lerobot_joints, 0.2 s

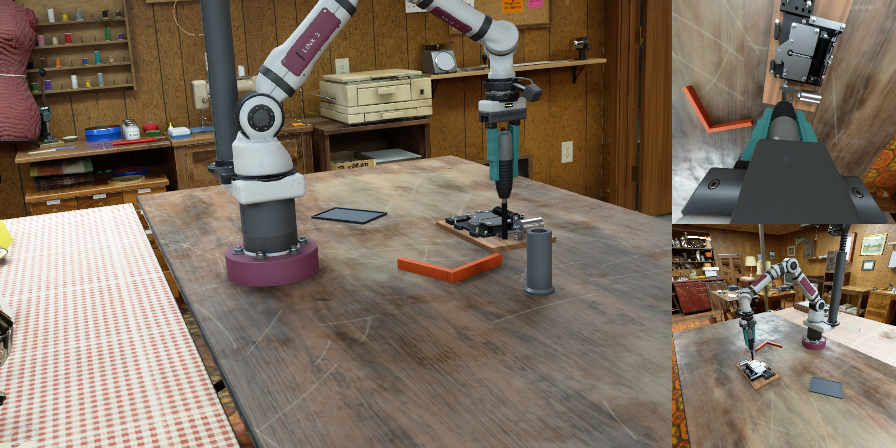R joints 8 36 88 -19 66 -122, 445 -66 142, 0 -1 -100, 99 11 0, 32. Camera -315 -1402 450, 29 92 -25, 95 -32 -7
{"j1.pos": 8.1, "j2.pos": 36.0, "j3.pos": 87.6, "j4.pos": -18.8, "j5.pos": 66.2, "j6.pos": -122.1, "grip.pos": 40}

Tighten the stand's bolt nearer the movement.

{"j1.pos": 8.1, "j2.pos": 36.1, "j3.pos": 88.1, "j4.pos": -18.7, "j5.pos": 65.1, "j6.pos": -121.6, "grip.pos": 0}
